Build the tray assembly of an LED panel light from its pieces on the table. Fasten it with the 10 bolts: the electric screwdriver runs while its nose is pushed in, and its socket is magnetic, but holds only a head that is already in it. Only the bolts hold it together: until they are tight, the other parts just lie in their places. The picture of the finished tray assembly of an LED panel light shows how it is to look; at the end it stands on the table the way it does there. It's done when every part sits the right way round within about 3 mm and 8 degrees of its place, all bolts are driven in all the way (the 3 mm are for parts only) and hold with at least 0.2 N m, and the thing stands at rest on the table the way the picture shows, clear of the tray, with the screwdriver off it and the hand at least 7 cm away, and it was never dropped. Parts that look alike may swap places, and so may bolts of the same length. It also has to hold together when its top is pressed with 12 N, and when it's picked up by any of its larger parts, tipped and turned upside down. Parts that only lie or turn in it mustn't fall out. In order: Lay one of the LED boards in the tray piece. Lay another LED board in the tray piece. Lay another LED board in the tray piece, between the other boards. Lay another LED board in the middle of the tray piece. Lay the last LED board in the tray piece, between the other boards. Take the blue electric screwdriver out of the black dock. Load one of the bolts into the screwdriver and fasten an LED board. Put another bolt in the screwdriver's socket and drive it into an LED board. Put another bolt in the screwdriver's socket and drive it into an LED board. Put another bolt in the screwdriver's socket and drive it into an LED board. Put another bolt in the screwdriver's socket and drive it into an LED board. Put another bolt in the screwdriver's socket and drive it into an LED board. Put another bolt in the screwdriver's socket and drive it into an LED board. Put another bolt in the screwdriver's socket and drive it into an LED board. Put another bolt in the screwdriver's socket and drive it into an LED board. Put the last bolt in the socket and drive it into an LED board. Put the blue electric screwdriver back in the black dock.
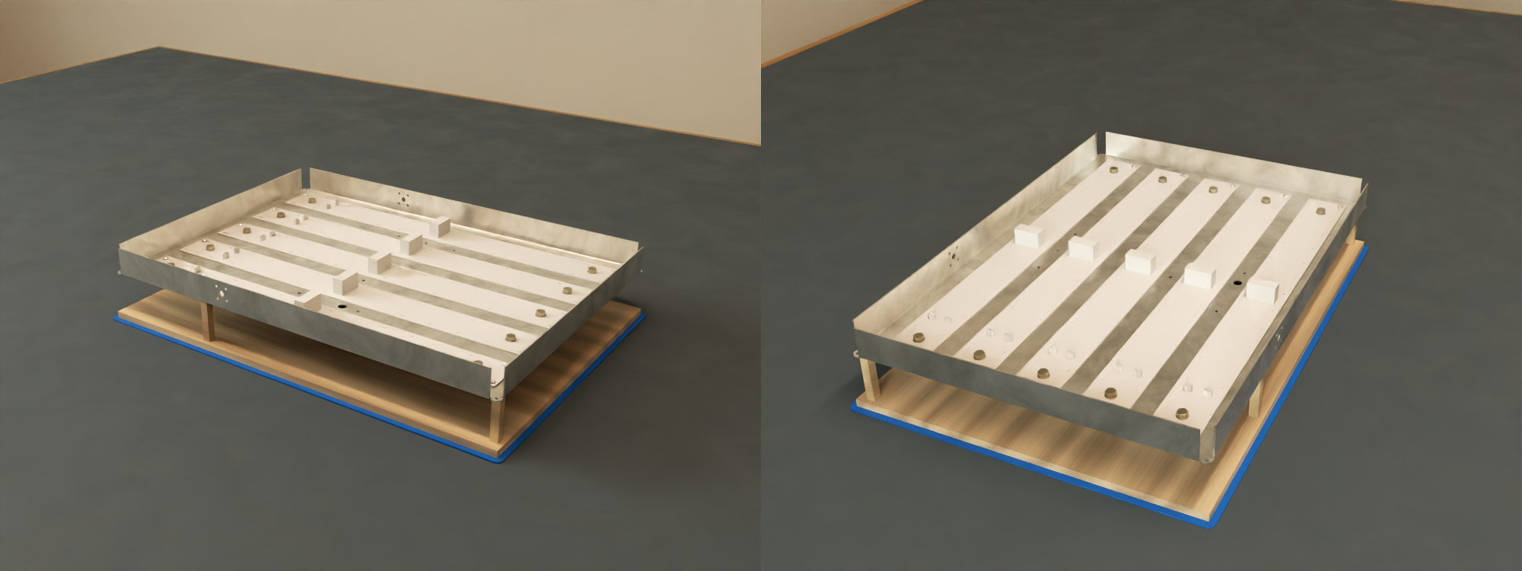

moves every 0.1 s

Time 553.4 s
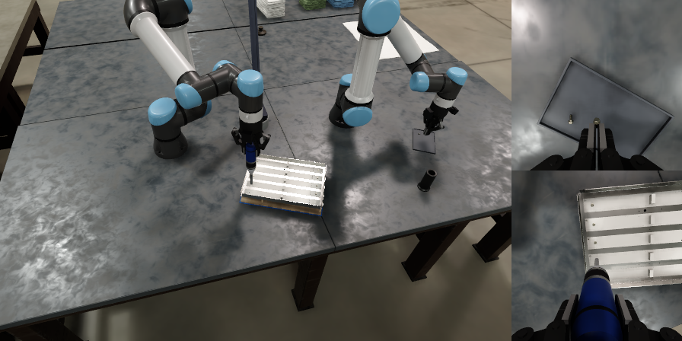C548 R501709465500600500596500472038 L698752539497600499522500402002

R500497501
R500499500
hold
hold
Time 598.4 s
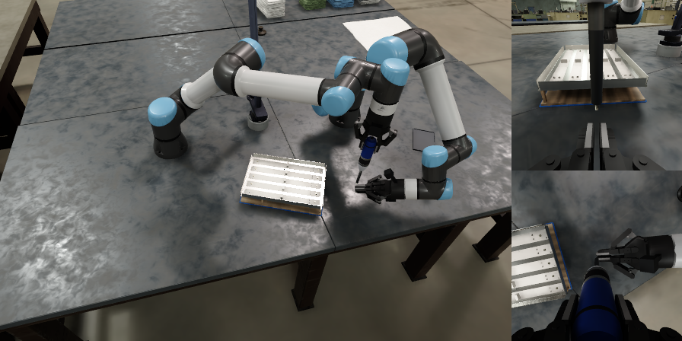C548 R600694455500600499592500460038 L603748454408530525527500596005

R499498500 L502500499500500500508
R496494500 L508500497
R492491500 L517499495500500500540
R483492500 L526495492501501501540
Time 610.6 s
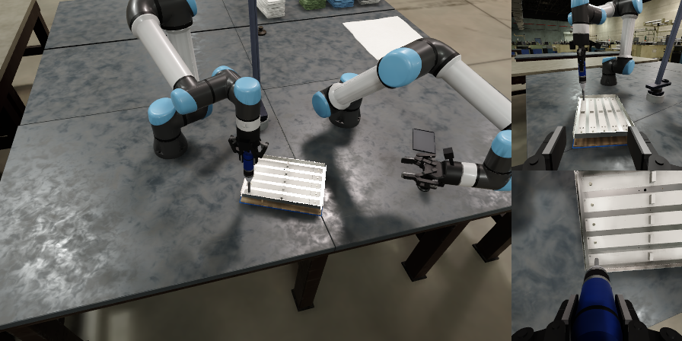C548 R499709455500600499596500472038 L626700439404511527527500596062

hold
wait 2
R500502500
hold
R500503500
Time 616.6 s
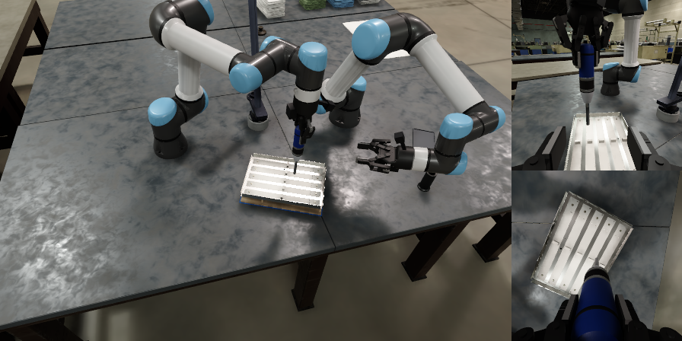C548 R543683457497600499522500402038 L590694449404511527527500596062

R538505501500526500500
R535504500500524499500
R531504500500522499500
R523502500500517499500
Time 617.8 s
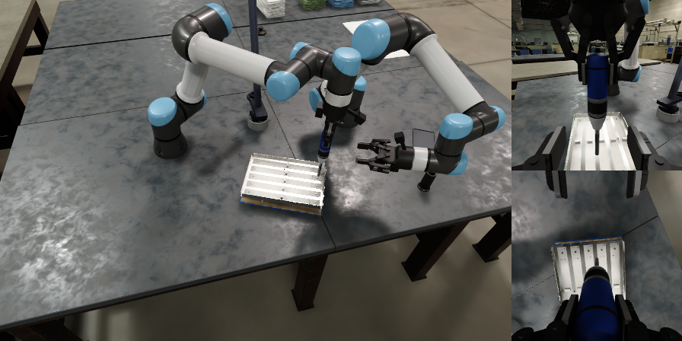C548 R563686457497600500472499404038 L590694449404511527527500596062

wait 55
L497500501
L490502503
L481504507
L472506511
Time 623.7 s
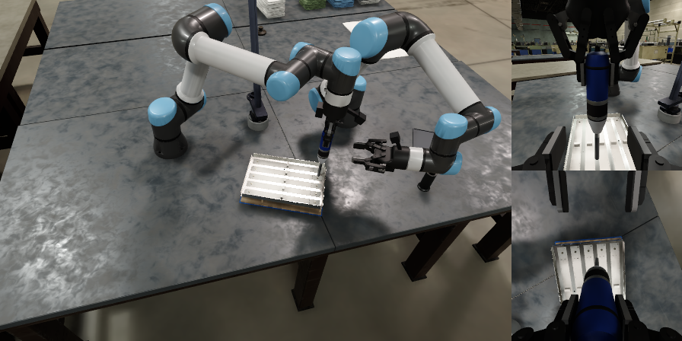C548 R563686457497600500472499404038 L586695451404511527527500596062

L467506512
L468505509500500500500
L471504507
L473503507
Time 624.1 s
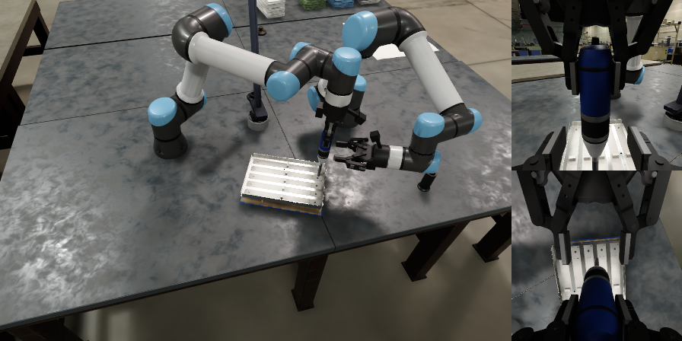C548 R564686457497600500472499404038 L572697455404510527527500596062

L476502507
L479502506
L484501505
L489501503
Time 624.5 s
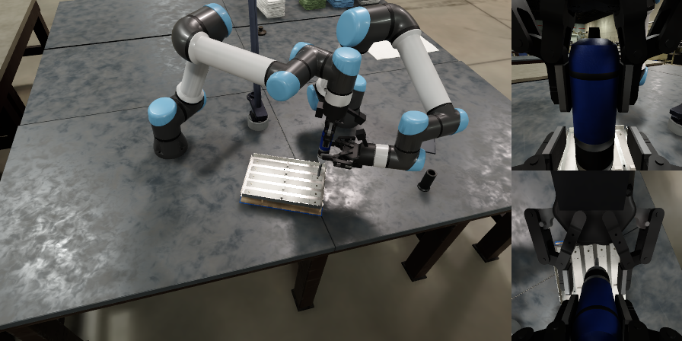C548 R563686457497600500472499404038 L563698458404510527527500596062

L492501502
L495500502
L497500501
hold
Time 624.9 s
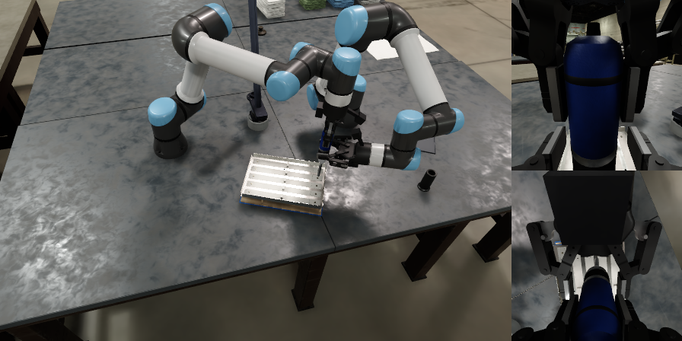C548 R563686457497600500472499404038 L560698458404510527527500596062

hold
hold
hold
L500500500500500500460
L500500500500500500460
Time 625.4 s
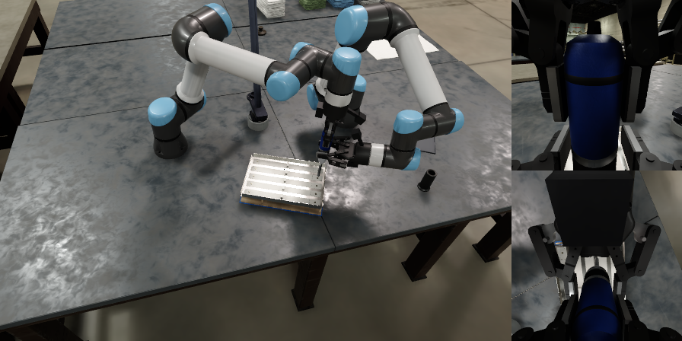C548 R563686457497600500472499404038 L560698458404510527527500596052

L500500500500500500460
R500499499 L500500501500500500490
L500500501500500500490
L500500501500500500490
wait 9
R500500499499500500524
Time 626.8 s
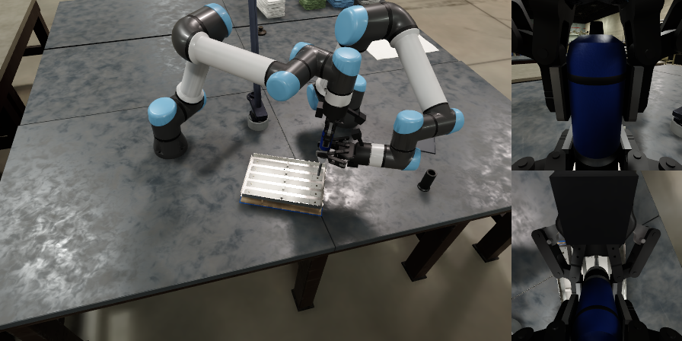C548 R564686457497600501472500404038 L560698458404510527527500596037

hold
hold
hold
R500498501
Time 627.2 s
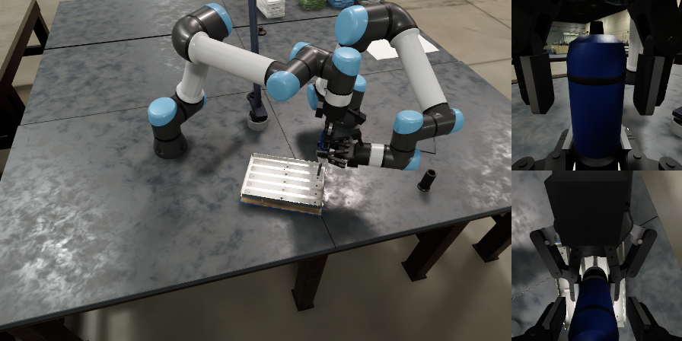C548 R564686457497600500472499404062 L560699458404510527527500596037

R500493500
R500487500
R501480500
R501474501
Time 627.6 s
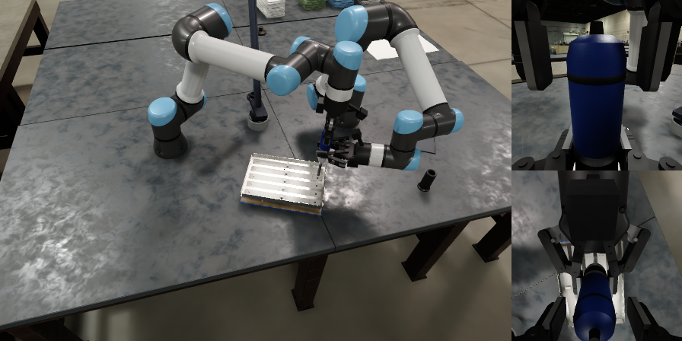C548 R564681457497600500472499404062 L560699458404510527527500596037

R501472501
R500473501
R500479501 L500499500
R500485500
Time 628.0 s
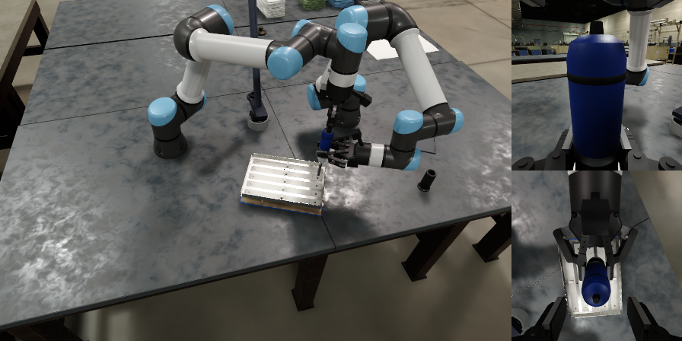C548 R564670457497600500472499404062 L560698458404510527527500596037

R500493500
hold
hold
hold
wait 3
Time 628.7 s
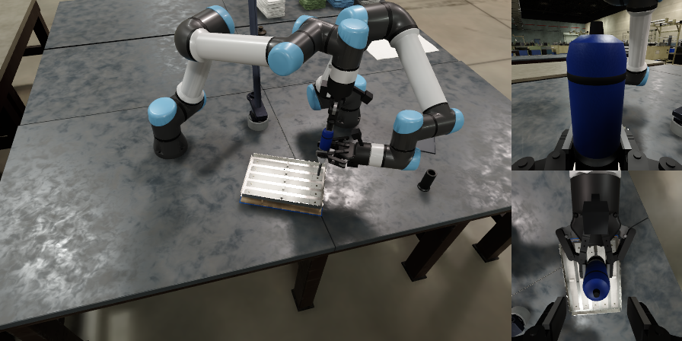C548 R564667457497600500472499404062 L560698458404510527527500596037

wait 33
R495499499 L504499500
R488499497 L512499501
R477498495500499500500 L523499503
R467498493 L533499504
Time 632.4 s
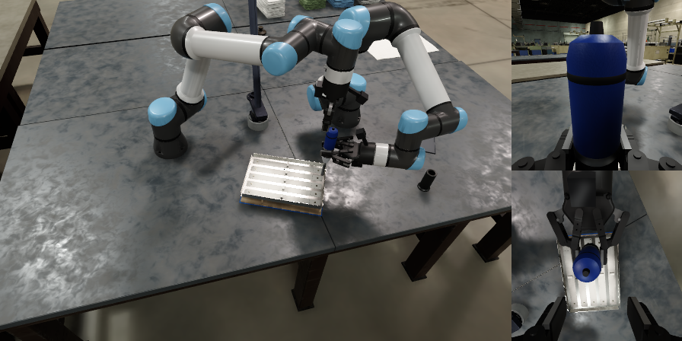C548 R560667457497600500472499404062 L564698459404510527527500596037

R458497492500499499500 L542498504
R452497492501499499500 L550499505
R453496492500498499500 L553499505
R457498492 L553499505
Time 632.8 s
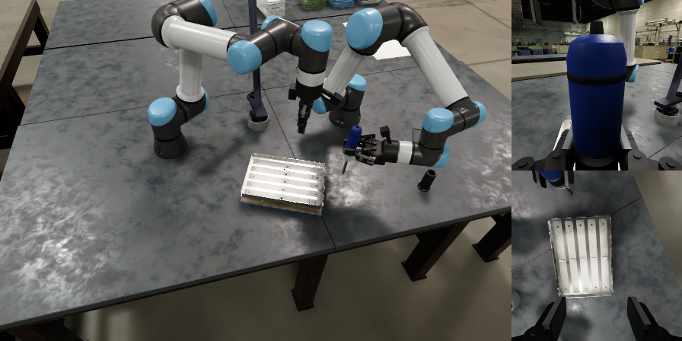C548 R539666453499600501475500403062 L586698461404510526526500597037

R465498494500499500500 L552499506
R474498495 L553499506
R484499497 L554499506
R493500498 L554499506
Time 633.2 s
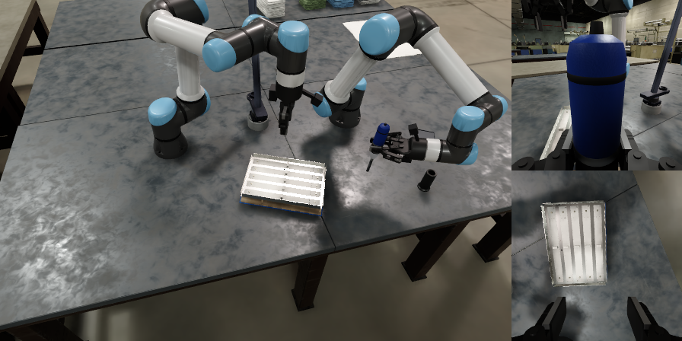C548 R527666451500600501476501403062 L609698463404511526526500596037

R499500499 L552498506
L553498506
L553498505
L553498505
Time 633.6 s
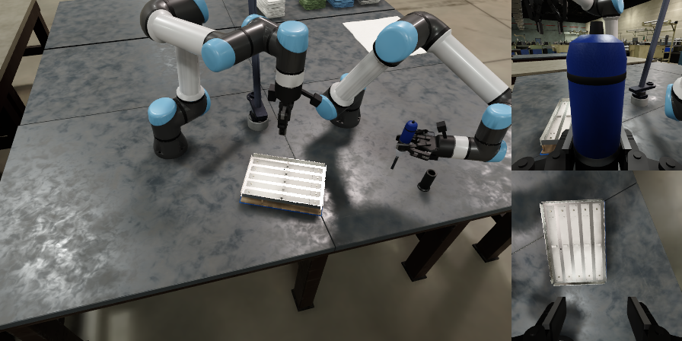C548 R527666451499600501476501403062 L632697466404511526527500596037

L553498506
L553498507
L550499506
L549501505
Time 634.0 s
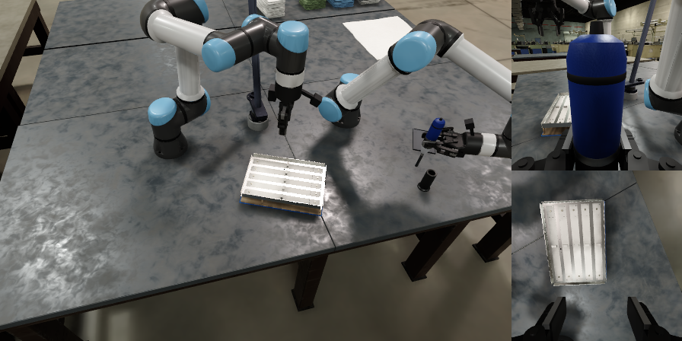C548 R527666451499600501476501403062 L653696468404511527527500596037

L544503504
L535505504
L523509503
L512514501
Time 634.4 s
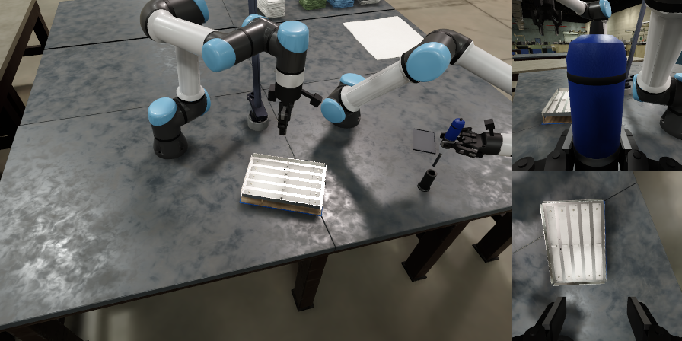C548 R527666451499600501476501403062 L671699470404511527527500596037

L505515500
L501512500
L500507500
L499504500
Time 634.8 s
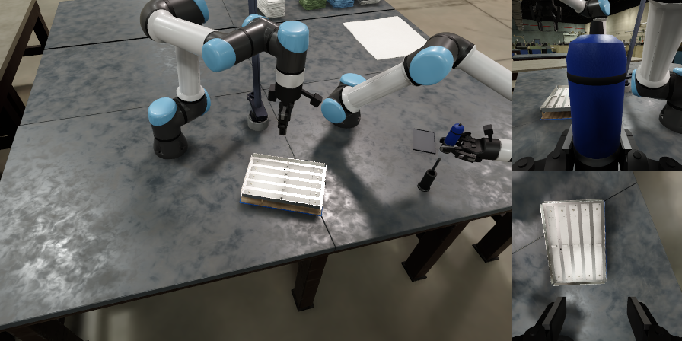C548 R527666451499600501476501403062 L672704470404510527527500596037

L499502500
hold
hold
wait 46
L500500500
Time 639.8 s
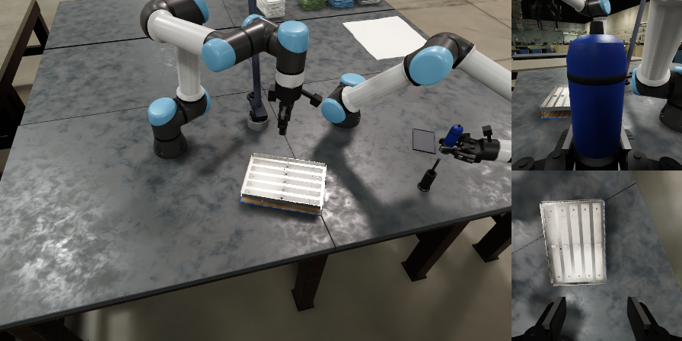C548 R527666451499600501476501403062 L672705470404510527527500596037

L500501500
L500503500
L500504500
L501505499
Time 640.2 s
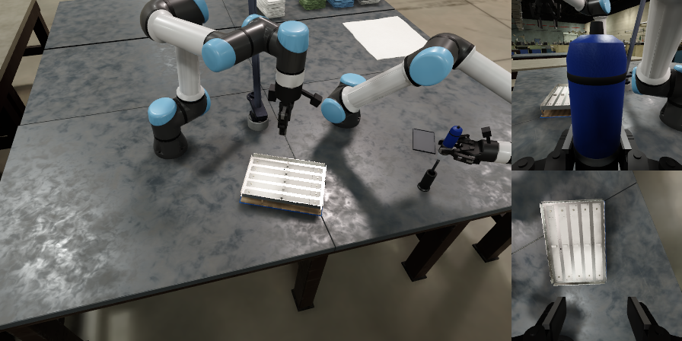C548 R527666451499600501476501403062 L672707470404510527527500596037

L501505499
L500505500
L500504500
L500504500
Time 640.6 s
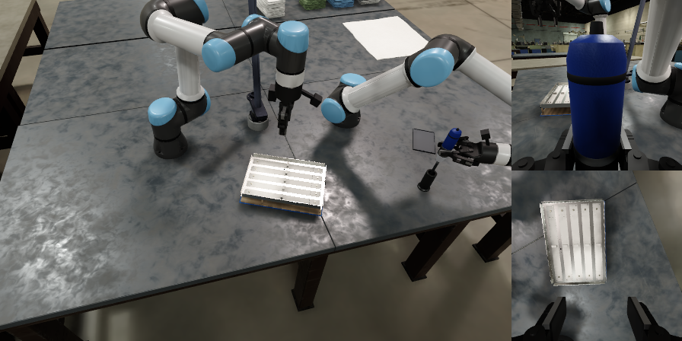C548 R527666451499600501476501403062 L672709470404510527527500596037

L500504500
L499504500
L500504500
L500503500
